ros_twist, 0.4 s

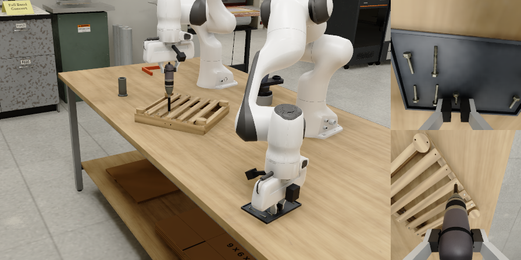R 536 73 241, 0 1 -100, 100 0 0, 35. L 564 755 19, 0 0 -100, -97 -25 0, 10. Camera 1286 1488 658, -49 -79 -38, -86 52 3

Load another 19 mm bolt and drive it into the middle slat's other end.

right_twist: {linear: {x: 0.000, y: 0.001, z: -0.008}, angular: {x: -0.01, y: 0.00, z: 0.19}}
right_gripper: {position: 0.000}
left_twist: {linear: {x: -0.003, y: 0.001, z: -0.003}, angular: {x: 0.00, y: 0.00, z: 0.00}}
left_gripper: {position: 0.020}
